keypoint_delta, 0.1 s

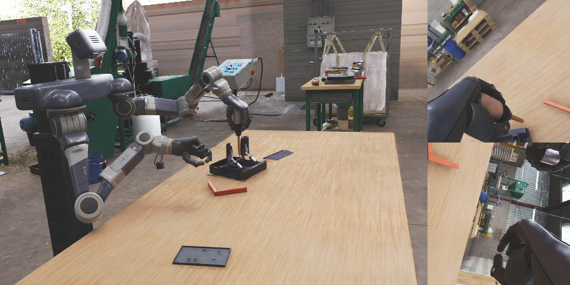R -49 400 1364, 62 39 -69, 78 -20 59, 0, tips 18 37 106, 19 57 107, 7 44 72, -10 40 62, -22 39 56. L 79 336 1634, -2 100 1, -92 -2 40, 27, tips 15 -25 124, 24 -68 126, 6 -67 125, -11 -43 56, -22 -42 51. Base. Camera 580, -1 23 97, 100 6 0

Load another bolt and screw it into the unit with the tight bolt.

R515483480462530493473524488t500499500i500501500m500500501r500499501l500500501 L519510539513500494486499506t502479494i499510497m501509497r500500500l501501501 B500500500
